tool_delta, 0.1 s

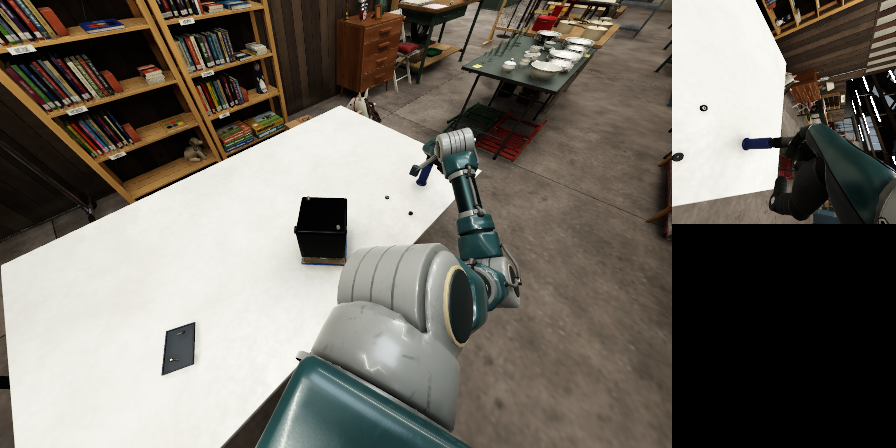R 339 477 620, 51 83 22, -31 -6 95, 17, tips 17 24 106, 17 69 108, 6 44 74, -10 41 66, -21 39 59. Base. Head -64 52. Camera 714, 0 79 61, 100 0 0

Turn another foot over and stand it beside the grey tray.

R521499535510491514501t500500500i500500500m500500500r500500500l500500500 B500500500
